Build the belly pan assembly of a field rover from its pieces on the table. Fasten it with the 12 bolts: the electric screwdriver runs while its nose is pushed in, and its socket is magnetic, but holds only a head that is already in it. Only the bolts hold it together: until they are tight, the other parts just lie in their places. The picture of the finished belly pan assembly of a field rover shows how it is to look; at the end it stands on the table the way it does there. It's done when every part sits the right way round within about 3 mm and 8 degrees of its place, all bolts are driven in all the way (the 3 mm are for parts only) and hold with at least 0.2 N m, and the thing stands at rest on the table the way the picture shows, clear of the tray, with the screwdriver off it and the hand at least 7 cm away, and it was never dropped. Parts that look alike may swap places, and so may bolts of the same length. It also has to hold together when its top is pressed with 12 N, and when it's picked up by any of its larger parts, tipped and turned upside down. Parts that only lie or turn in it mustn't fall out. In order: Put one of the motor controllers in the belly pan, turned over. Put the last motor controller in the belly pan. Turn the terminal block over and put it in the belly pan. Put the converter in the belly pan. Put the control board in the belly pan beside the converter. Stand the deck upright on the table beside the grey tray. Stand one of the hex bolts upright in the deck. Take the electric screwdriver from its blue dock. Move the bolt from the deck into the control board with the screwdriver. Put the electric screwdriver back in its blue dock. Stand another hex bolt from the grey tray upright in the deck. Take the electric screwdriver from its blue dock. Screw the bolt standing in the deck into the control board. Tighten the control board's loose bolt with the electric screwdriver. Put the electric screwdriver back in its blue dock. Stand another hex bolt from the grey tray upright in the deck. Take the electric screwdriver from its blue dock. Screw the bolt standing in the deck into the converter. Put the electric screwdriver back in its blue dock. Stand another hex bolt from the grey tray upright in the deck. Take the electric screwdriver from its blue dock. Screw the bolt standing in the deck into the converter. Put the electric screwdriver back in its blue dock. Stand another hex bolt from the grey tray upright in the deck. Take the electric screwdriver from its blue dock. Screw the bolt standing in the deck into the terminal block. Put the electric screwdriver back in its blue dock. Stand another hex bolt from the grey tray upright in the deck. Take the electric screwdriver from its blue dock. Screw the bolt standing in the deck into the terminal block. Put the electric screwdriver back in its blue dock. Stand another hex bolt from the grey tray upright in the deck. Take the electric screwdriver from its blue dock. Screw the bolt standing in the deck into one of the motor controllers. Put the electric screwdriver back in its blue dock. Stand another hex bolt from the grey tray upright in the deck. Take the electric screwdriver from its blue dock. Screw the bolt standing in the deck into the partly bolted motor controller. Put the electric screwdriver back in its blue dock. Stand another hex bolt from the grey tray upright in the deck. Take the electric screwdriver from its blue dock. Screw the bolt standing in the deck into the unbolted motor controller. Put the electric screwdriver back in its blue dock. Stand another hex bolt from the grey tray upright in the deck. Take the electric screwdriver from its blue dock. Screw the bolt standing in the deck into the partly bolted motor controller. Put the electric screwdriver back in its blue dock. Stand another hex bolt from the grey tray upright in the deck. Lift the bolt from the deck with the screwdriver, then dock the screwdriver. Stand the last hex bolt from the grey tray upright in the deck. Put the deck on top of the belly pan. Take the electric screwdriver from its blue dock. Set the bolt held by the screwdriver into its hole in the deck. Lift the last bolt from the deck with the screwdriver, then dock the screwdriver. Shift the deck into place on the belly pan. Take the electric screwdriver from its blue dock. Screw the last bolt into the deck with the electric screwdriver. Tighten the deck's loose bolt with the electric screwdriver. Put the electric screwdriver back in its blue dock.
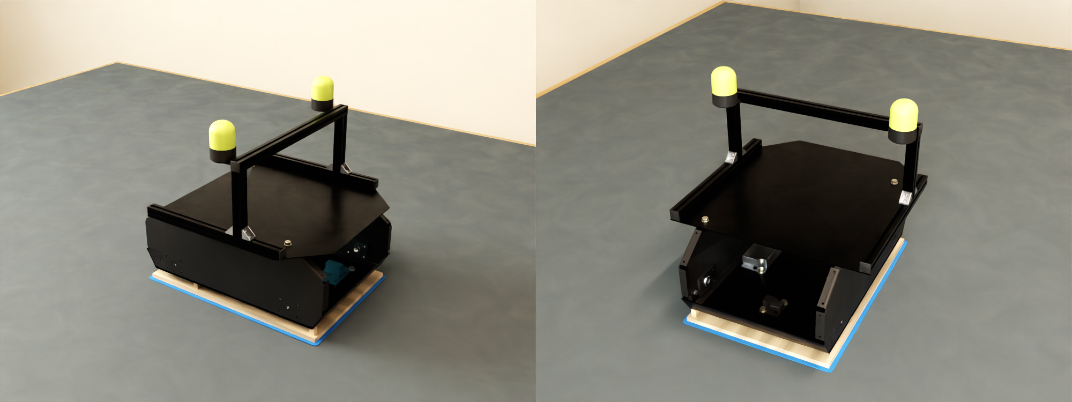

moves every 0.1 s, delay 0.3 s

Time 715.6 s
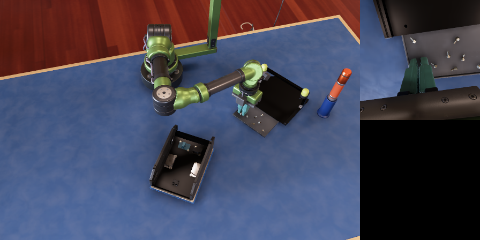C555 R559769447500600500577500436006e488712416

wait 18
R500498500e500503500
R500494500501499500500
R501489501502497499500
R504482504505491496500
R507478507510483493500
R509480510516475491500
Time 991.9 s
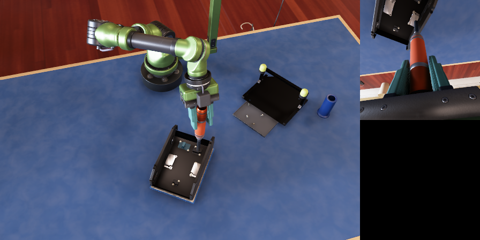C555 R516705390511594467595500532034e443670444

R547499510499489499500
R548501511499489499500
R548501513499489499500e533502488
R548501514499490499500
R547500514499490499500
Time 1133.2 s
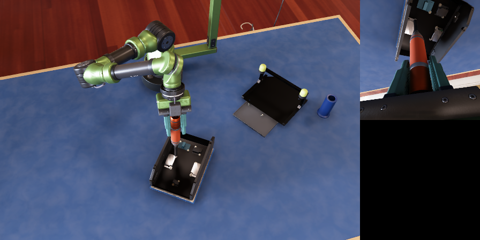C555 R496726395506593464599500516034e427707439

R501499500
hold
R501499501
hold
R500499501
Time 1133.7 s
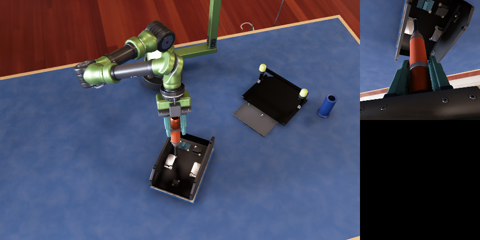C555 R497726395506593464599500516034e427707439

hold
R499499501
R499499500
hold
R500500499
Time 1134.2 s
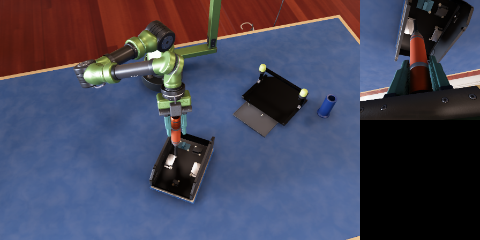C555 R497726395506593464599500516034e427706439

hold
R501499499
R501499500
hold
hold
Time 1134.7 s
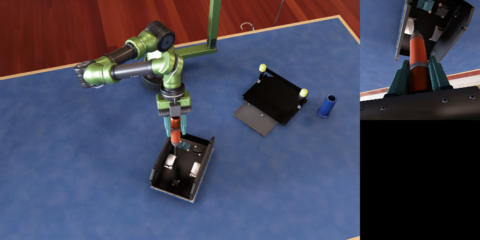C555 R497726395506593464599500516034e427707439

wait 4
R500500500
R499501501
hold
hold
hold
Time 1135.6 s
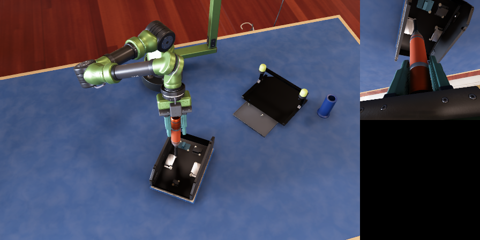C555 R497726395506593464599500516034e427706439

R500500499
hold
R501500499
R501500500
R501500501
hold
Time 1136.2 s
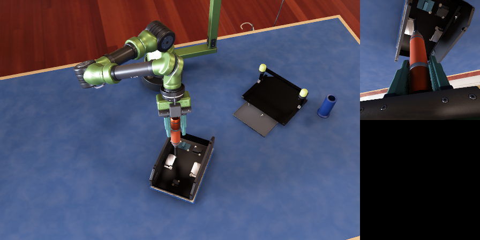C555 R496727395506593464599500516034e427707439

R500500500
hold
hold
R500500500
hold
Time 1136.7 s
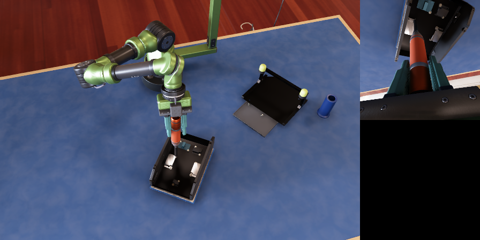C555 R497727395505593464599500516034e427707439

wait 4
R500501500
R500503500
R500504500e500507499
R499505500
hold
R500504500
R500504499
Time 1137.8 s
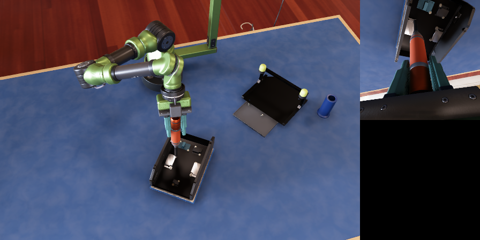C555 R497727395506593464599500516034e427708438

hold
R500504499
hold
R501504500
hold
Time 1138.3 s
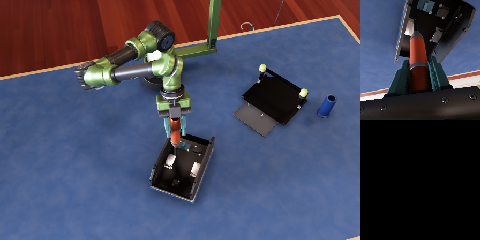C555 R496728395506593464599500516034e427708438

R501504500
hold
R500504500
hold
hold
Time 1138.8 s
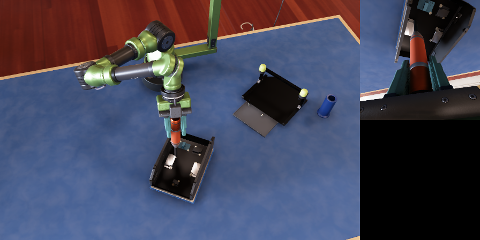C555 R497728395506593464599500516034e427708438

hold
hold
hold
hold
hold
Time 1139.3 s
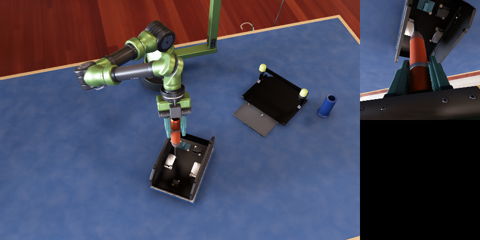C555 R497728395506593464599500516034e427709438

hold
hold
hold
hold
hold
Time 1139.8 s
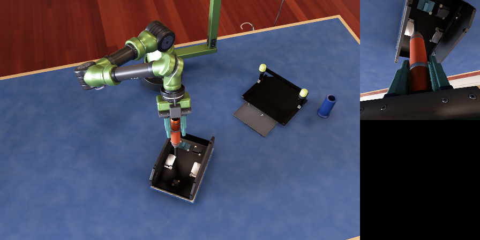C555 R497728395506593464599500516034e427709438

hold
hold
hold
hold
hold
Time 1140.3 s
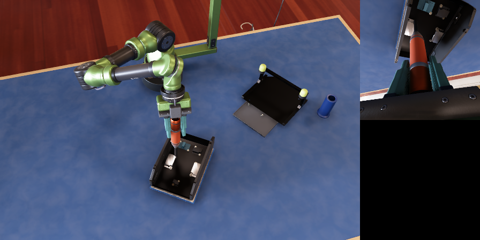C555 R497728395506593464599500516034e427709438

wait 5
R500500500
R500495500
R500493500
R501491500
R501493500
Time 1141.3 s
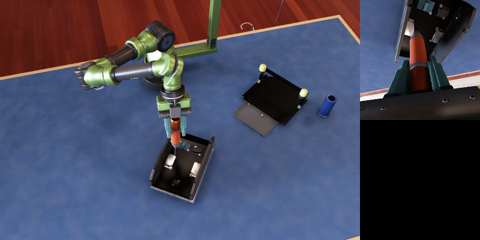C555 R496728395506593464599500516034e427708438

R500497500
hold
hold
hold
hold
hold
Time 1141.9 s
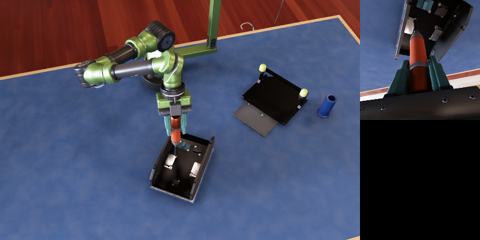C555 R497725395506593464599500516034e427706438

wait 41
R500497500
R500492500e502497498
R500484500
R500474500
R500466500
R502462500e508473501
R506464499500498500500
R517472499499496500500
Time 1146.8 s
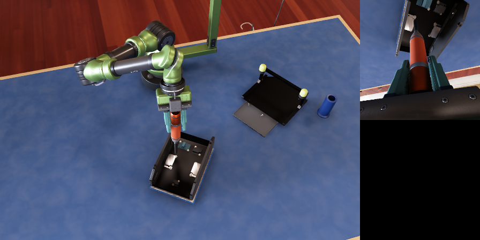C555 R497718395506593464599500516034e428702438

R529482499499493500500
R540492498499490500500
R548498498499489500500
R550500500499488499500
R549501501499488499500
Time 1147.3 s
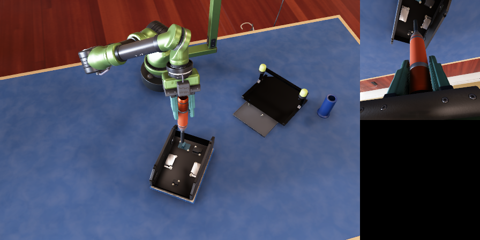C555 R504702395508593464598500522034e436689437

R550501503499488499500
R551501505499489499500
R550500506499489499500e537500488
R548500508499489499500
R548500511499489499500
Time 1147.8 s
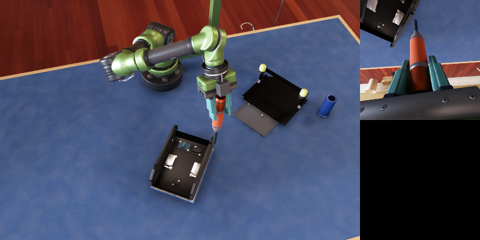C555 R531702395516592465590500543034e454686427

R549499514499489499500e539501495
R550499516499489499500
R549499517499489499500
R547500517499489499500e539500502
R545500518499490499500
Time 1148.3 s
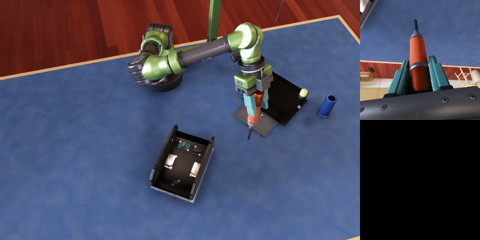C555 R558702400524592468580500561034e475686423

R544500520499490499500
R544499522499490499500e537501508
R543500523499490499500
R543500524500490499500
R542499524500490499500e536501516
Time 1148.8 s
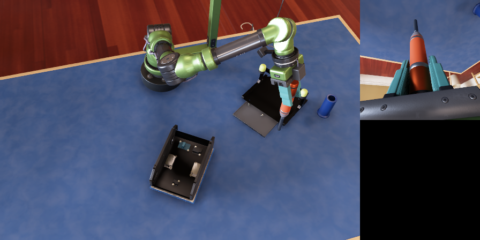C555 R584703410531591473566500575034e497685424

R541499526499490499500
R541500528499490499500
R541499530500490499500e536501524
R540500532500490499500
R539502532499491499500
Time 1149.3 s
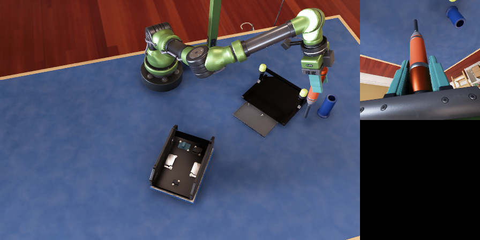C555 R608703424537590479551500586034e517685432

R535502531499491498500
R529505527500492499500
R521512519500495499500
R513518512500497500500e510514504
R508523505
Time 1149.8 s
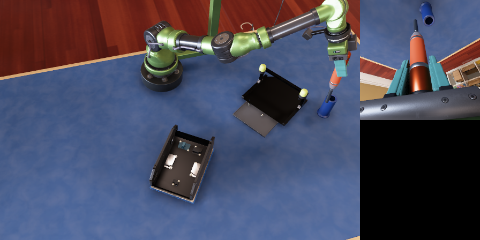C555 R629703441542590485534499594034e535686448

R506525500501499502500
R505524497501500504500
R505522499501500505500
R505520499501500504500
R503518499501500503500
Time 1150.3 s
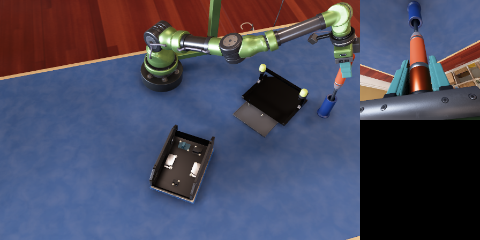C555 R637714447541590488529499596034e541692451

R501514499
R501512499
R500511500
R500509500
R500506500
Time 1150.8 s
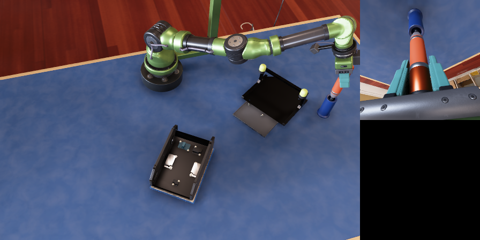C555 R639725446535593490529499596034e545696455

R500503500
R500501499
hold
hold
hold
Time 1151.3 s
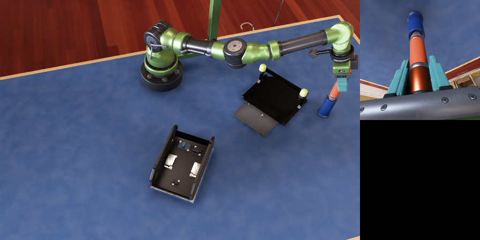C555 R639730446535593490529499596034e544698453

R501500499499500500518
hold
hold
R500500499
hold
hold
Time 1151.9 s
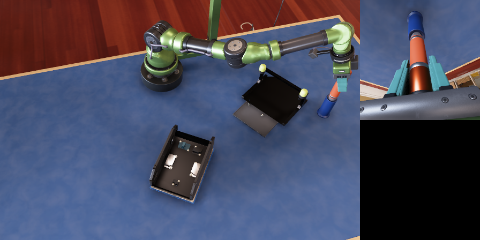C555 R639730446535593490529499596038e545698453

hold
R500494501
R499485501
R496476502e500490505
R491470503
R489470503
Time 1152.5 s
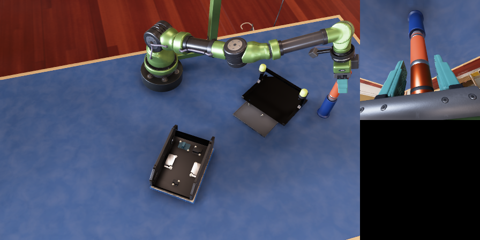C555 R639728446535593490529500596052e545698453

R488473503
R492483502
R497494501
hold
R500500500
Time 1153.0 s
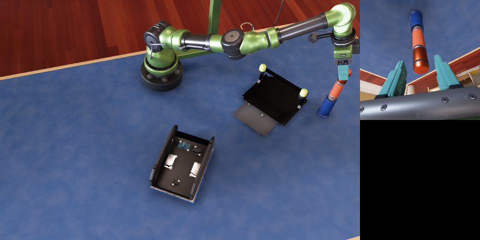C555 R634713447535593490529500596052e542690454

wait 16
R499500500500500500503
R495504500501498501500
R490509499501496502496
R482517499501492503500
R473523498501489505491e480515467
R467528496501487506500
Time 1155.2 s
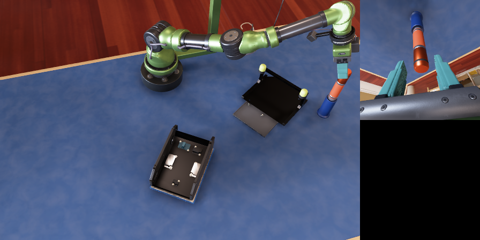C555 R633713447535593491528499596052e541689453

R465530496501485507490
R464531496500484507500
R464531497500484507500e476515477
R464532498500485507500
R464532497499485507495
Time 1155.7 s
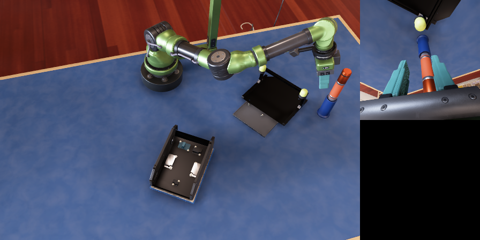C555 R618726446528596498507500600043e530696437

R464533497499485508500e477513484
R463533498499485508497
R463532497498485507500
R463531497498485507500e477511489
R466528497498485506500
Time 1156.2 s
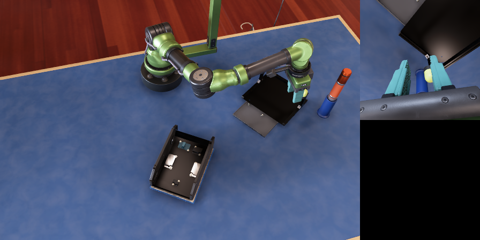C555 R598743444515599503478500598038e516704425

R469526496497487505497
R477520496498490504507
R484513497499493503500
R492507499499497502500
hold
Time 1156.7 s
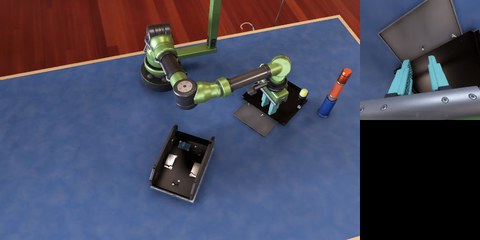C555 R579760443503600501452501588032e503709420

hold
R500499500
hold
hold
hold
hold
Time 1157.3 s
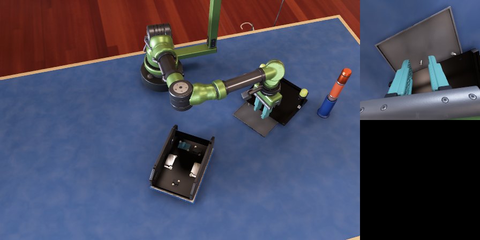C555 R575763442500600500447500585032e501709419

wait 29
R500500500500499500492
R500502500e500505500
R500505501
R501508501
R501510501500499500492
R501510500500499500492
R500509500500499500493
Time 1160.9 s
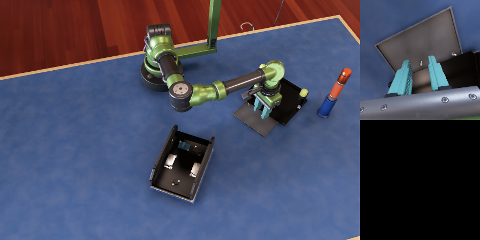C555 R575764442500600500446500584028e501711419

R500507500500500500500
R500504500
hold
hold
R500500500500500500495
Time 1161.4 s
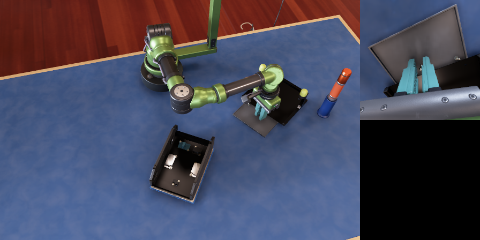C555 R575769442500600500445500584013e501713419

hold
R500500500500500500497
hold
hold
hold
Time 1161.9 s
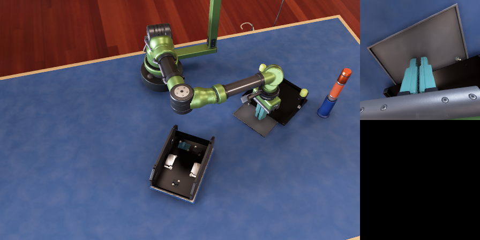C555 R575769442500600500445500584007e501713419

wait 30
R500499500
R500495500500501500500
R499491501500504500500
R496490502500512500500e497500499
R493491503500521500500
R491494505500529500500
R489498507500534500500e494510498
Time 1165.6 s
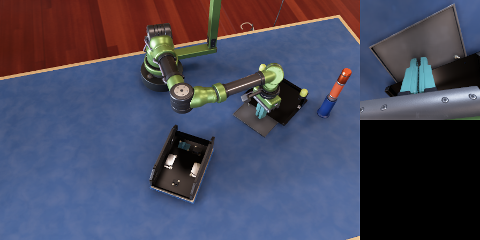C555 R575767442500600500447500585006e501712419

R488499507500537500500
R489500506500536500500e494513499
R491504505501530500500
R493508505501522500500
R496510503500513501500
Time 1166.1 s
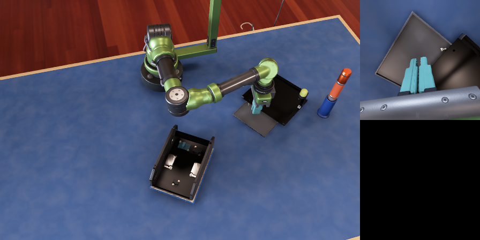C555 R570765445500600499501501600006e497716418

R498510502500505501500
R500507500500501500500
R500504500
hold
hold
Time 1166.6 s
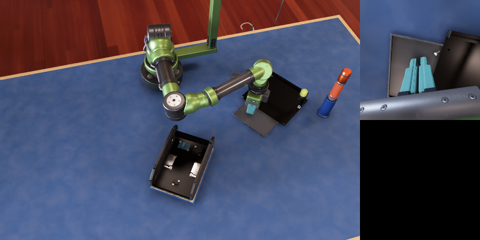C555 R567769447500600500536500593006e496722417

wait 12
R500500500500500500515
R500500500500500500508
hold
hold
R500499500
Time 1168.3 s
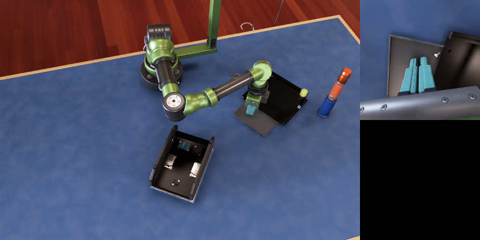C555 R567769447500600500535500593006e496722417

R500497500500498500500
R500495500500492500500
R501493500500483500500e501493500
R501494500500473500503
R502497500500464500500e500488500
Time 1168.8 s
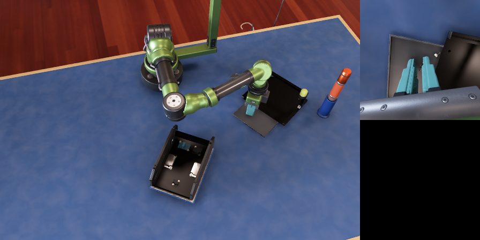C555 R566769447500600500534500594014e496722417

R502500499500459500505
R502500499500458500500e500488500
R502500498500457500507
R503500498500457500500e501488501
R503500499500457500500
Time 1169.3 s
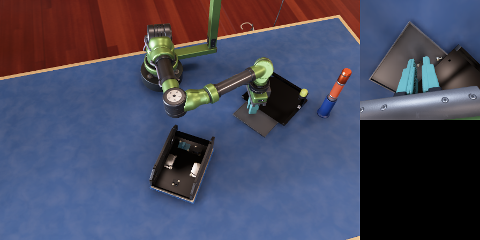C555 R567767447500600500488500599014e496715417

R502499499500457500500e500489501
R502499498500457500505
R502500498500457500500e500490501
R502499498500457499500
R502499499500457500500e500491501
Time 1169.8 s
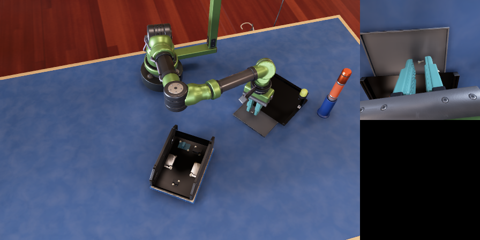C555 R569767447500600500415500552021e497709418

R502500499500457500504
R502500499500456500500e502491502
R502500498500458500500
R503499499500460500500e502493502
R502499499500466500500
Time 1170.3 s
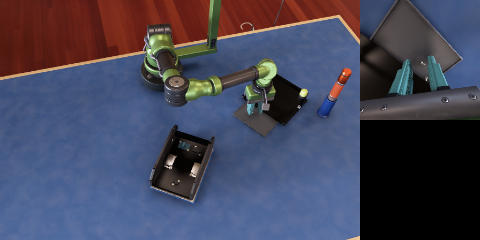C555 R570766446500600500404500473030e497703419

R501500500500476500500
R501500500500486500505
R500500500
hold
hold
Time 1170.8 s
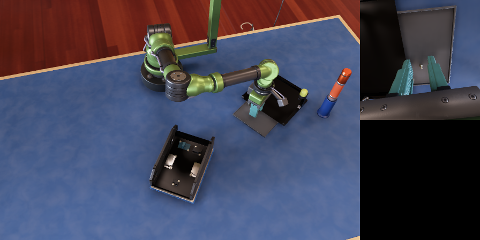C555 R571766445500600500442500419030e498699420

R500500500500500500497
hold
hold
R500500500500500500507
hold
